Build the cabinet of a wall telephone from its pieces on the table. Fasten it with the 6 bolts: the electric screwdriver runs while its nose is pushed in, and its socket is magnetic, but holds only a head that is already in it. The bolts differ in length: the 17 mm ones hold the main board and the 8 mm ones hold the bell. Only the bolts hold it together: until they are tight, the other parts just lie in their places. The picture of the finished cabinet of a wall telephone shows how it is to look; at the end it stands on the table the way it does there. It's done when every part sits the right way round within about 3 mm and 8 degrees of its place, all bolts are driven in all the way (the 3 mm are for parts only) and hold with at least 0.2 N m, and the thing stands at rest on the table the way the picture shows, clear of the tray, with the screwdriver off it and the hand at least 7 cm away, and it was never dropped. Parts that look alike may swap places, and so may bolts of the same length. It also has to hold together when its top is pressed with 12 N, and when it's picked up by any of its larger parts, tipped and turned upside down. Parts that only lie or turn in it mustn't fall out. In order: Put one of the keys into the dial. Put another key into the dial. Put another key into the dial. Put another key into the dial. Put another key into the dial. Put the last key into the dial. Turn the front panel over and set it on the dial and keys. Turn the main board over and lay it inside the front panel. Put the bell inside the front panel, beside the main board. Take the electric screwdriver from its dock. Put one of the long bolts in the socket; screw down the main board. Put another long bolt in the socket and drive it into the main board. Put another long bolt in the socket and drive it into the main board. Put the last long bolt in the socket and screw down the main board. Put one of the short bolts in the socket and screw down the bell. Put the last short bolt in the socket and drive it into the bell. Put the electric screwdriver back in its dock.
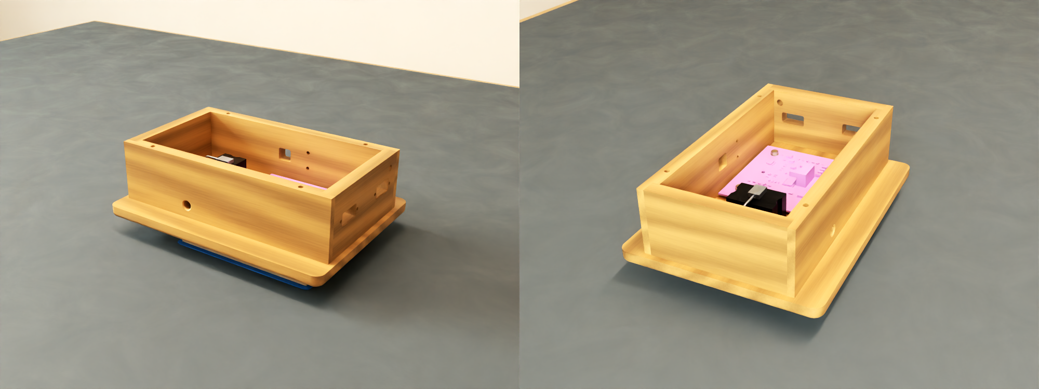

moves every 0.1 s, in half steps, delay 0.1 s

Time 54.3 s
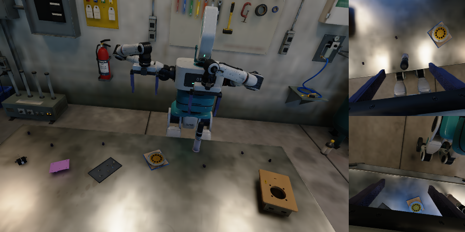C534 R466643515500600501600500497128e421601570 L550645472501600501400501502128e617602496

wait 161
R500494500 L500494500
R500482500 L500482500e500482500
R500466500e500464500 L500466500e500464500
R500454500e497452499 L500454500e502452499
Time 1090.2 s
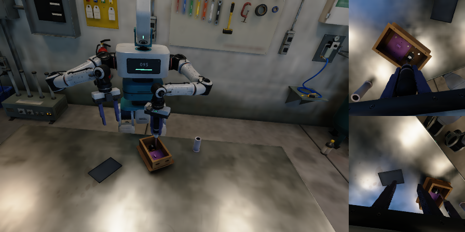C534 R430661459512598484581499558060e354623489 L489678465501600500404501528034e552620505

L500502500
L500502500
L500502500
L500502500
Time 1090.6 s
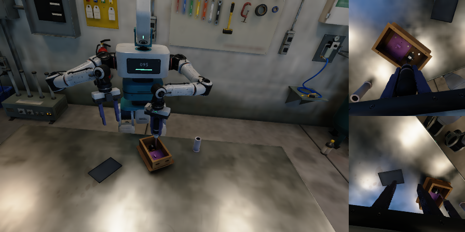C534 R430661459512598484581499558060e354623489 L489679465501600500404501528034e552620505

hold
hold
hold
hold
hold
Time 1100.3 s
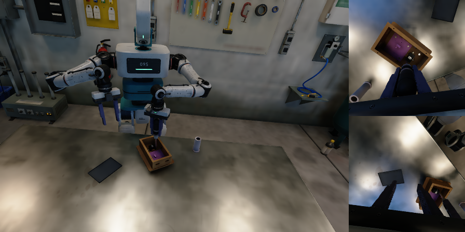C534 R430661459512598484581500558060e354623489 L489680465501600500404501528034e551623505

L497514499
hold
hold
hold
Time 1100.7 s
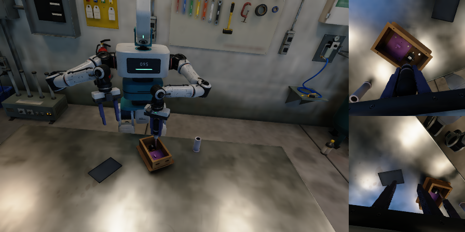C534 R430661459512598484581500558060e354623489 L489681465502600500404501528034e551623505

L500512500
hold
hold
L498512501
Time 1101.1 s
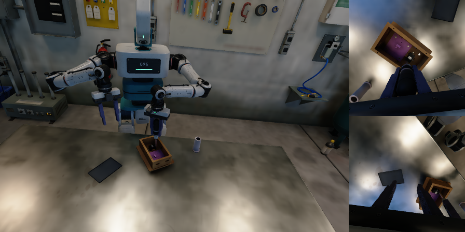C534 R430661459512598484581500558060e354623489 L489681465501600500404501528034e551624505

hold
hold
hold
hold
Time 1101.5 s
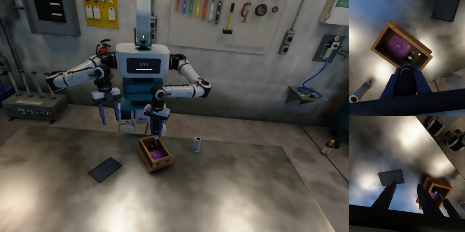C534 R430661459512598484581500558060e354623489 L489681465501600500404501528034e551624505

L498512501
hold
hold
hold
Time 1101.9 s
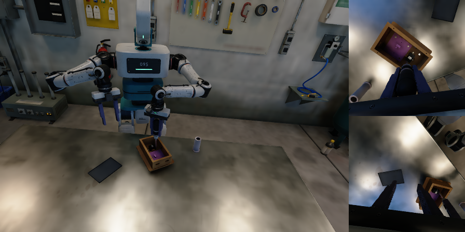C534 R430661459512598484581500558060e354623489 L489681465501600500404501528034e551624505

L498512501
hold
hold
hold
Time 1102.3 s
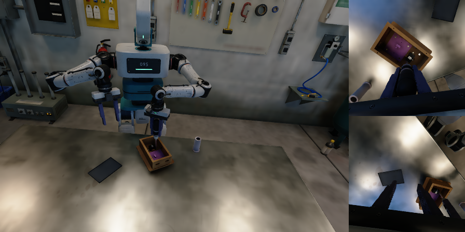C534 R430661459512598484581500558060e354623489 L489681465501600500404501528034e551624506

L497512499
hold
hold
L498514501
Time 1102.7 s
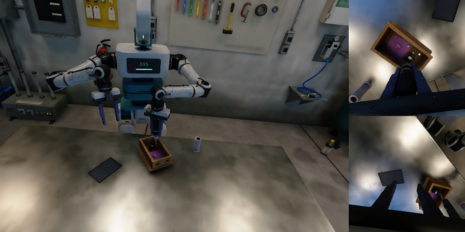C534 R430661459512598484581500558060e354623489 L489681465501600500404501528034e551624505

hold
hold
hold
L498508501
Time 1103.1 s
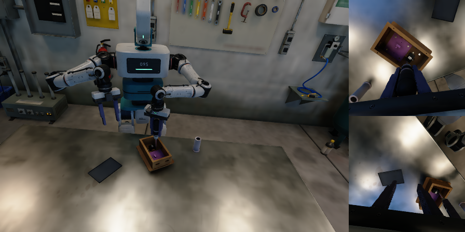C534 R430661459512598484581500558060e354623489 L489681465501600500404501528034e551624505

L498500501
L498494501
L498494501
L498504501
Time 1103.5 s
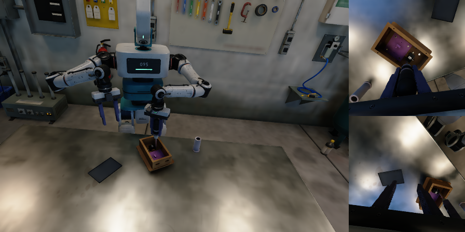C534 R430661459512598484581500558060e354623489 L489680465501600500404501528034e552623505

L498516501
L498520501
L500516500
hold
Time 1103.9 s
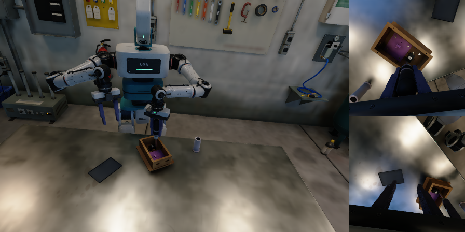C534 R430661459512598484581500558060e354623489 L489681465501600500404501527034e552624506

hold
L498514501
hold
hold
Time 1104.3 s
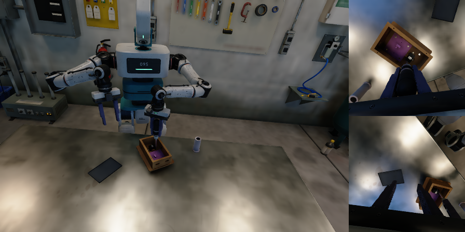C534 R430661459512598484581500558060e354623489 L489681465501600500404501528034e552624506

hold
hold
hold
hold
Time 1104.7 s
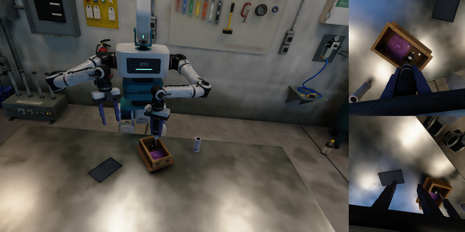C534 R430661459512598484581500558060e354623489 L489681465501600500404501528034e552624506

hold
hold
hold
hold
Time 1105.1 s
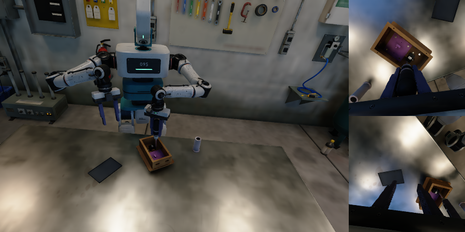C534 R430661459512598484581500558060e354623489 L489681465501600500404501528034e552624506

hold
hold
hold
hold
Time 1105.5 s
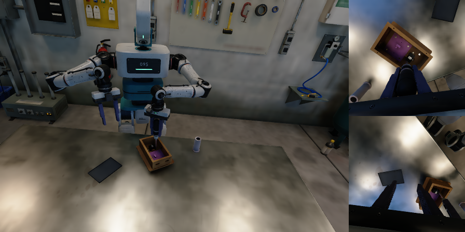C534 R430661459512598484581500558060e354623489 L489681465501600500404501528034e552624506

hold
hold
hold
hold
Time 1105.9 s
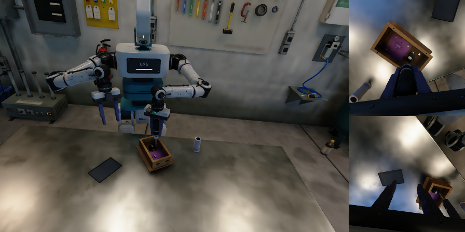C534 R430661459512598484581500558060e354623489 L489681465501600500404501528034e552624506

hold
hold
hold
hold
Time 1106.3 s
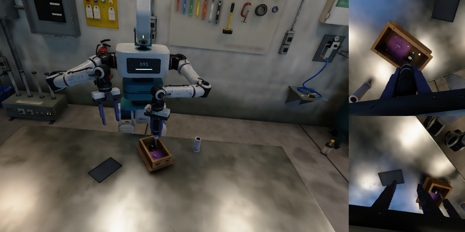C534 R430661459512598484581500558060e354623489 L489681465501600500404501528034e552624506

hold
hold
hold
hold
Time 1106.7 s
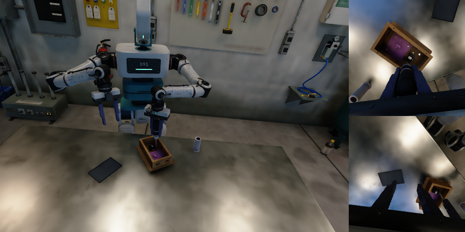C534 R430661459512598484581500558060e354623489 L489681465501600500404501528034e552624506

hold
hold
hold
hold
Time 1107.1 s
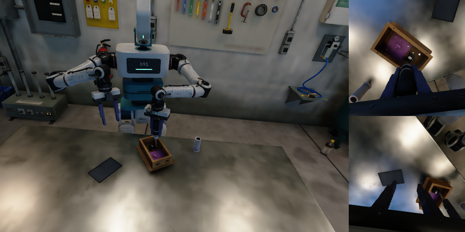C534 R430661459512598484581500558060e354623489 L489681465501600500404501528034e552624506

hold
hold
hold
hold
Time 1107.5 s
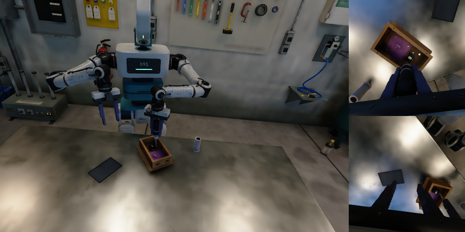C534 R430661459512598484581500558060e354623489 L489681465501600500404501528034e552624506

hold
hold
hold
hold
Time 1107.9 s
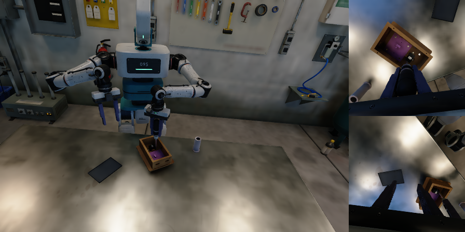C534 R430661459512598484581500558060e354623489 L489681465501600500404501528034e552624506

hold
hold
hold
hold
